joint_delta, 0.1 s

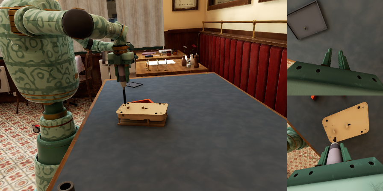R joints 91 43 -97 117 112 -97 35, 403 -163 219, 0 2 -100, 94 -35 0, 33. L joints 23 59 -33 105 92 -106 -104, 393 379 98, 0 0 -100, 22 -98 0, 21. Torso joints 374. Base. Camera 474 -1170 465, 2 95 -31, 100 -4 -6

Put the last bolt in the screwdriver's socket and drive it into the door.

R501500500500501499501490 L447529552437485571309496 B500500500
